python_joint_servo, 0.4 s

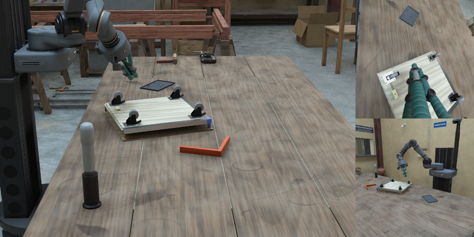R joints 35 29 33 108 9 83 119, 434 -239 154, 29 59 -76, 64 47 61, 9. Torso joints 694. Base. Camera 601 -2161 649, 0 94 -33, 100 0 -1
arm.servo_j([0.605, 0.508, 0.570, 1.886, 0.153, 1.456, 2.077])
arm.gripper.move(0.009)
torso.move(0.694)
base.move(0.000, 0.000, 0.000)

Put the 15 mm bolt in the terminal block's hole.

arm.servo_j([0.825, 0.430, 0.848, 1.619, 0.045, 1.839, 2.217])
arm.gripper.move(0.008)
